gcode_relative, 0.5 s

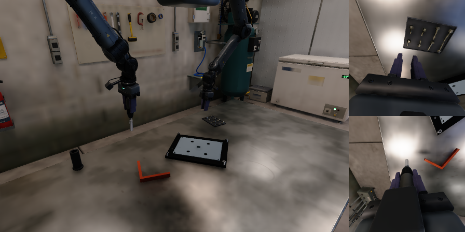R 5 -377 263, -15 4 -99, 98 17 -14, 32. L -62 216 89, -3 -11 -99, 97 -22 0, 26. Base. Camera 814 -782 608, -70 58 -40, 64 77 -1

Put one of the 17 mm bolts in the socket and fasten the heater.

T1 G91 G1 X-10.8 Y130.0 Z-37.3 A2.4 B9.3 C-38.0 S21.8
